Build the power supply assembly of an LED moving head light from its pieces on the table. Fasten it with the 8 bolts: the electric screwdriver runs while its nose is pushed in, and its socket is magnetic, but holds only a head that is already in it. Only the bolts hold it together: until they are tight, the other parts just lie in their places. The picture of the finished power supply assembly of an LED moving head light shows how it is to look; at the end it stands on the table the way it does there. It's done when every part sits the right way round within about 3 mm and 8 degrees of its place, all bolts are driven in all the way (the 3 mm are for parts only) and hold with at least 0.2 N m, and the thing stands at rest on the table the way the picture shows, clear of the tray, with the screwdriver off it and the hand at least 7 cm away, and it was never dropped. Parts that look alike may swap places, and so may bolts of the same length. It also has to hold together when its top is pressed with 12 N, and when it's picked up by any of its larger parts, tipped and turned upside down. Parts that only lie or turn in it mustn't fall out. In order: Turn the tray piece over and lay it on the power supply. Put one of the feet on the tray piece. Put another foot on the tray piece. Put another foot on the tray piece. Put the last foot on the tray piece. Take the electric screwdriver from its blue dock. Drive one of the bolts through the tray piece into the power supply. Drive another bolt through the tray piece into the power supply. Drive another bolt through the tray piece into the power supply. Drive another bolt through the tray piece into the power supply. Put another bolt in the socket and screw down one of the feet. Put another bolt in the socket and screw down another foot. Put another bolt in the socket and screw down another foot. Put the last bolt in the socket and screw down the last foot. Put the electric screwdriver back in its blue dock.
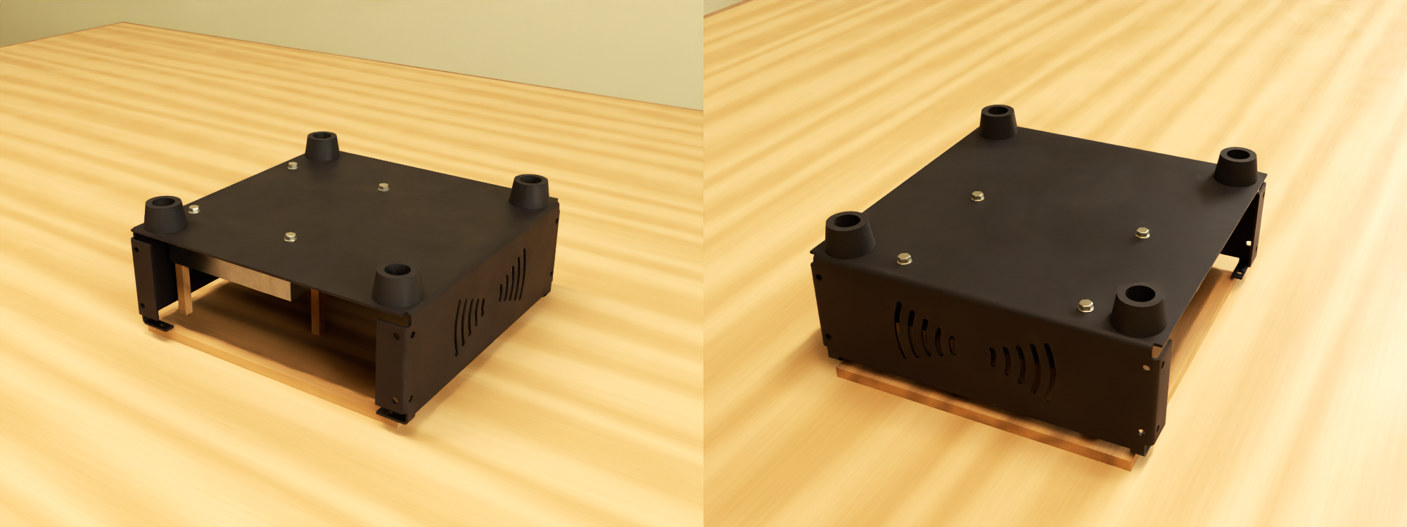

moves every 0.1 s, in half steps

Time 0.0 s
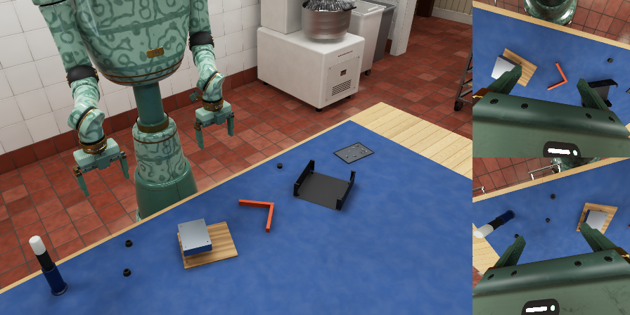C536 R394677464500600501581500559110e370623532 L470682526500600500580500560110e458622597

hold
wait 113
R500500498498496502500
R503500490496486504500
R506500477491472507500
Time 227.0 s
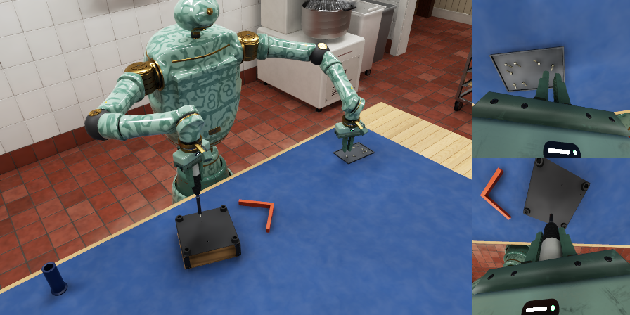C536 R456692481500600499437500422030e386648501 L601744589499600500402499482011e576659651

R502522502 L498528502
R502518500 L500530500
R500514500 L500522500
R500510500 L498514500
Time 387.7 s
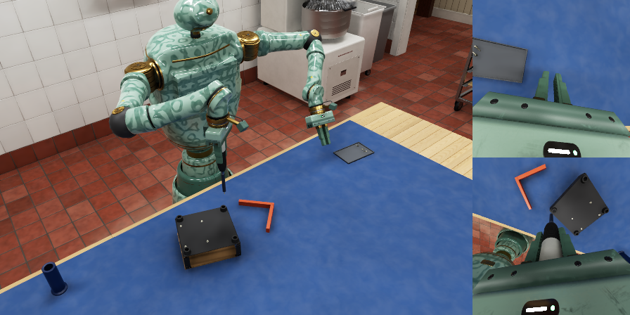C536 R475682496501600500469500405030e406645499 L580731585520584449412493454012e572653678

R478524480 L590514562548496521500
R492518495 L588514562546496521500e513484471
R500510502 L588514564544496519500
L588512562543496517500
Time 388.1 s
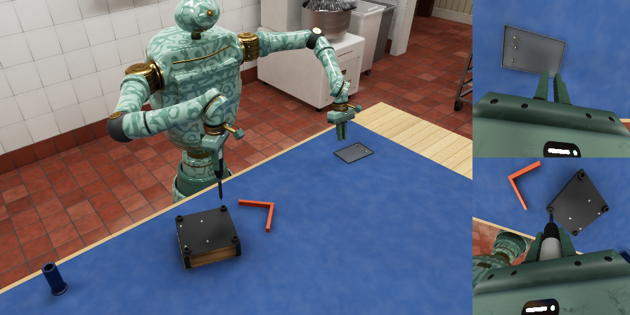C536 R473686495500600500468500405030e403649499 L599734598508597478414495449012e574650674

L586512561539496516500
L580514559533498512500
L564522545523498506500
L545530531518498504500
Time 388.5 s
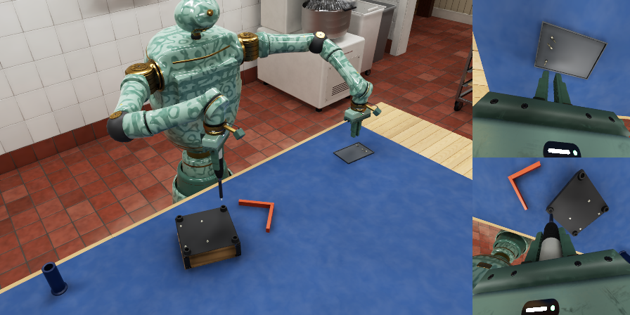C536 R473686495500600500468500405030e403649499 L614738608499600497416498447012e576651664

L522530516
L505524507
hold
hold
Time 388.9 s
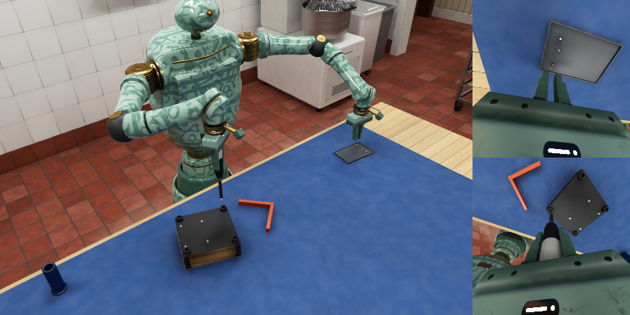C536 R473686495500600500468500405030e403649499 L616742609499600500416499446012e577654660

L500500502
hold
hold
hold
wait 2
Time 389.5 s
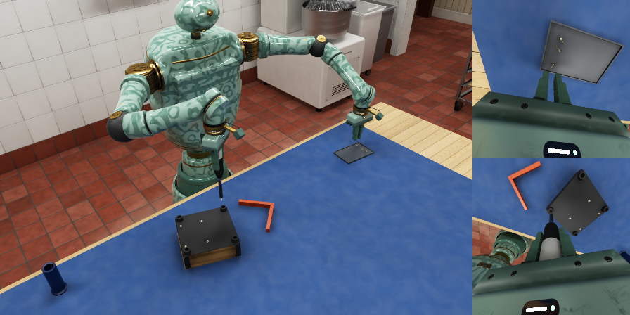C536 R473686495500600500468500405030e403649499 L616742609499600500416499446012e577654660

hold
hold
hold
hold
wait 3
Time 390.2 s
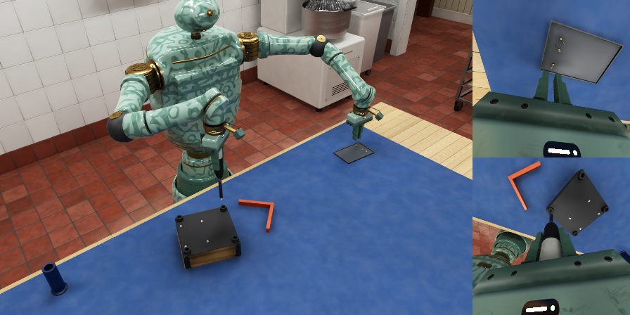C536 R473686495500600500468500405030e403649499 L616742609499600500416499446012e577654660

hold
hold
hold
hold
hold
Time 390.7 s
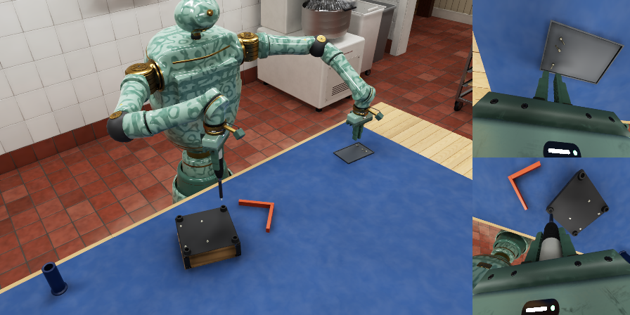C536 R473686495500600500468500405030e403649499 L616742609499600500416499446012e577654660

hold
hold
hold
hold
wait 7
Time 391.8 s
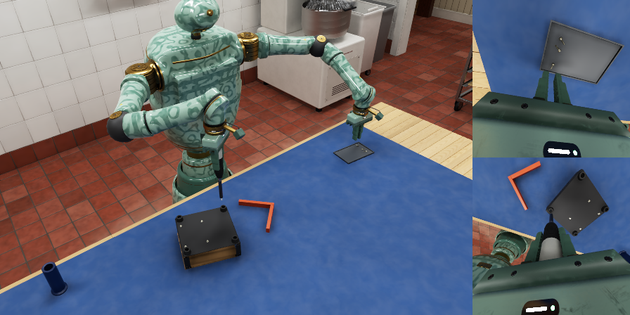C536 R473686495500600500468500405030e403649499 L616742609499600500416499446012e577654660

hold
hold
hold
R500500500
R500506500
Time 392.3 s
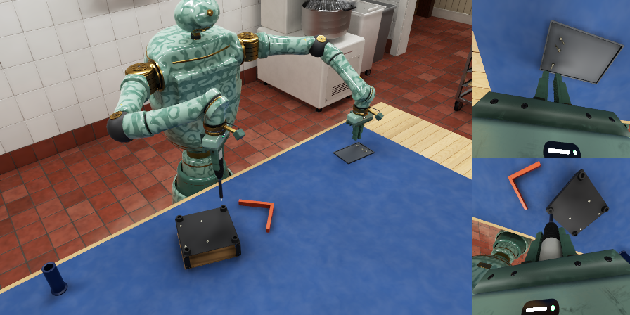C536 R473686494500600500468500405030e403649499 L616742609499600500416499446012e577654660

R500514502
R502520502
R502528500
R502530500
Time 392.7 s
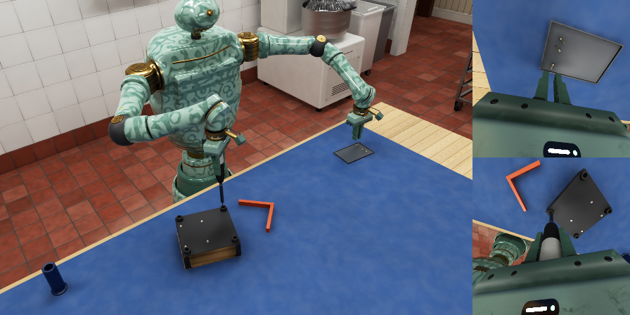C536 R474692494500600500468500405030e403652499 L616742609499600500416499446012e577654660

R500526500
R500520502
R500514502
R500508502
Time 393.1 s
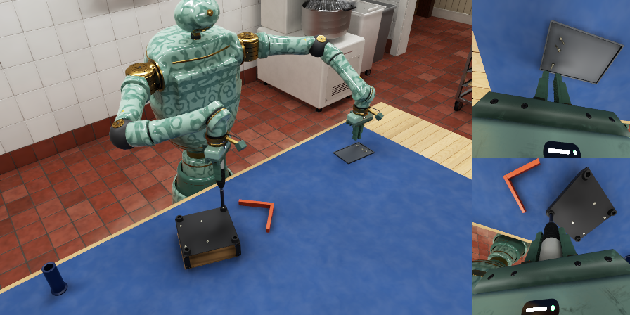C536 R474696494500600500468500405030e403656500 L616742609499600500416499446012e577654660

R498506502
R498506502
R498508502e502514504
R498508502
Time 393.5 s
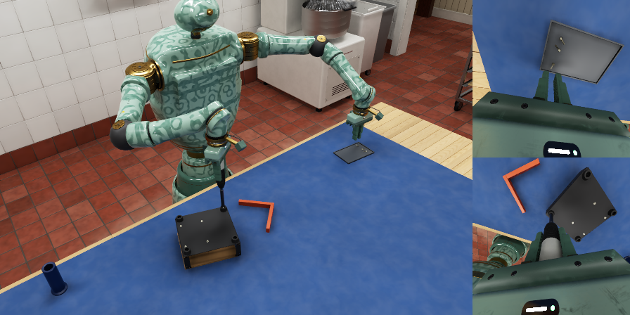C536 R474697495501600499468500405030e403657500 L616742609499600500416499447012e577653660

hold
R500504500
R500498500
hold
hold
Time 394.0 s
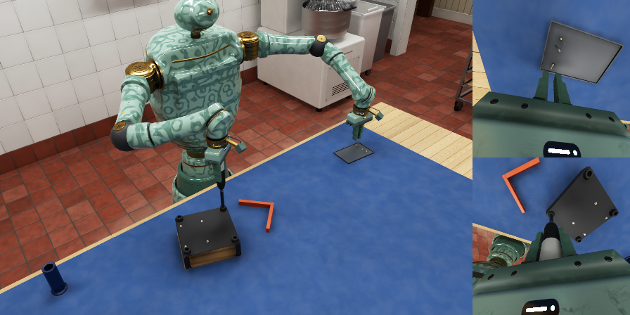C536 R474698495500600500468500405030e403658500 L616742609499600500416499446012e577653660

hold
R500500502
R500502502
R500504502
R498504502
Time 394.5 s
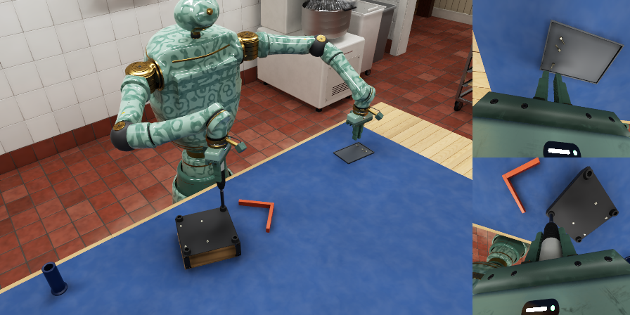C536 R474698495500600499468500405030e403658500 L616742610499600500416499446012e577653660

R498504500
hold
R498506498
hold
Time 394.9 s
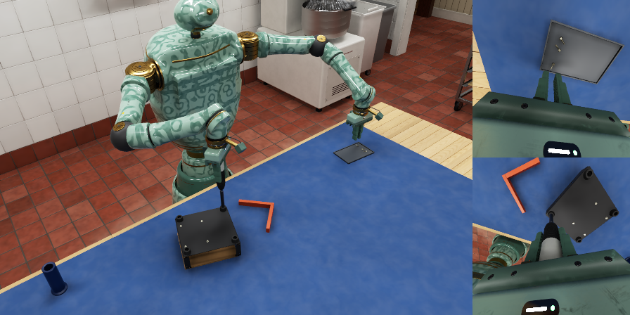C536 R474698495501600500468500405030e403658500 L616742610499600500416499446012e577653660

hold
R500504500
hold
R500506502
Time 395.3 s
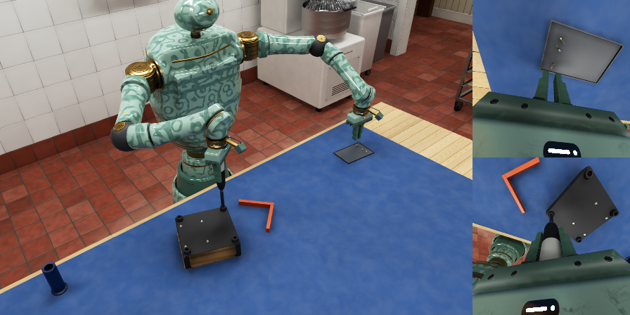C536 R474698495500600500468500405030e403658500 L616742610499600500416499446012e577653660

hold
hold
R498504500
hold
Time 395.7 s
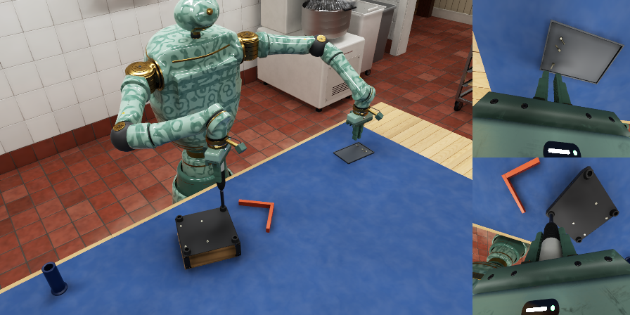C536 R474698495500600500468500405030e403659500 L616742610499600500416499446012e577653660

R498506500
hold
hold
hold
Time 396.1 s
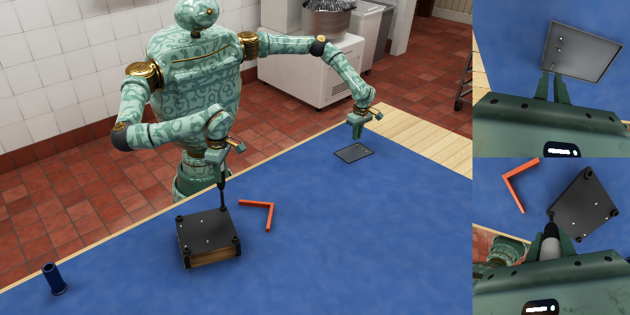C536 R474698495500600500468500405030e403659500 L616742610499600500416499446012e577653660

hold
hold
hold
hold
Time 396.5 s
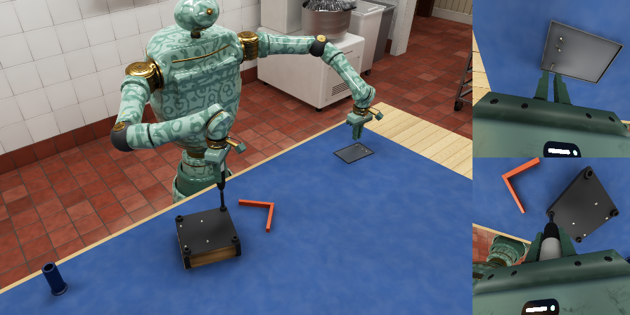C536 R474698495500600500468500405030e403659500 L616742610499600500416499446012e577653660

Re494480497
hold
hold
R500506500
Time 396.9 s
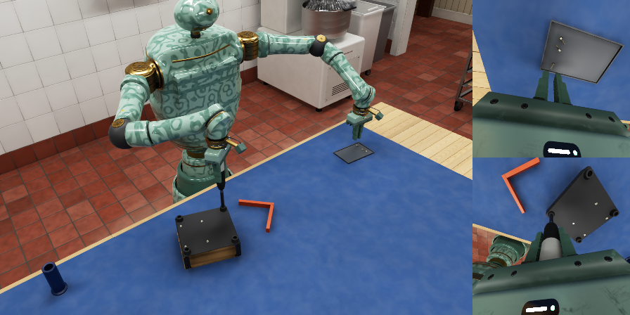C536 R474699495500600500468500405030e403656500 L616742610499600500416499446012e577653660

R498508500
R498508500
R498508500
hold
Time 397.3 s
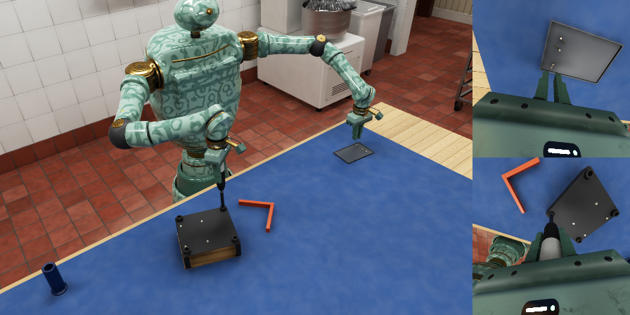C536 R474699495501600500468500405030e403656500 L616742610499600500416499446012e577653660

R500508500
R498508500
R498508500
R498508500
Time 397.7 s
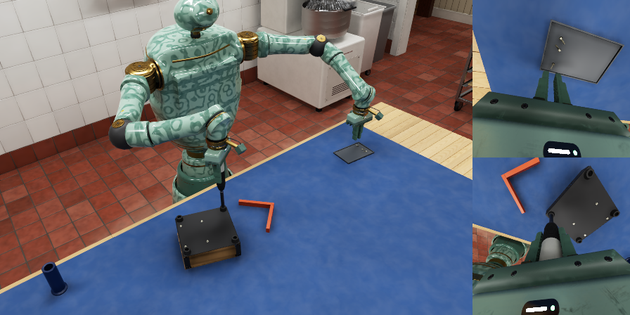C536 R474699495501600500468500405030e403656500 L616742610499600500416499446012e577653660

R498510500
hold
hold
hold
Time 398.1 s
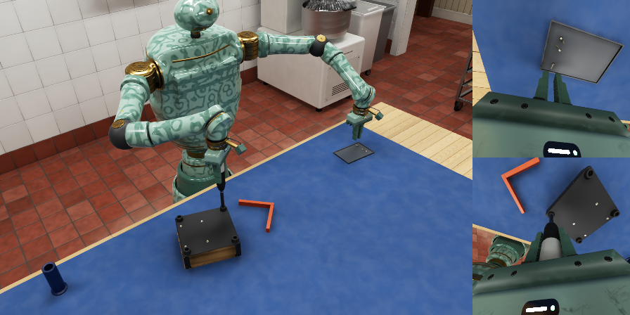C536 R474699495501600500468500405030e402657500 L616742610499600500416499446012e577653660

hold
R498510500
hold
hold
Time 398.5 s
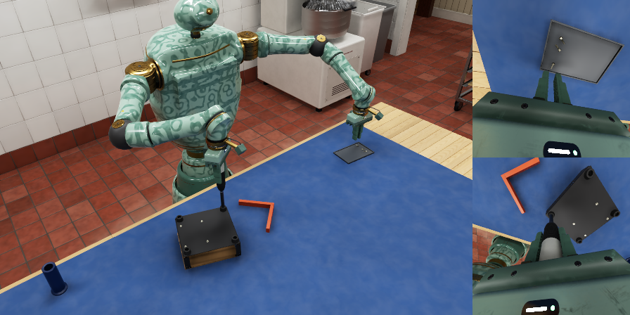C536 R474700495501600500468500405030e402657500 L616742610499600500416499446012e577653660

hold
hold
hold
hold
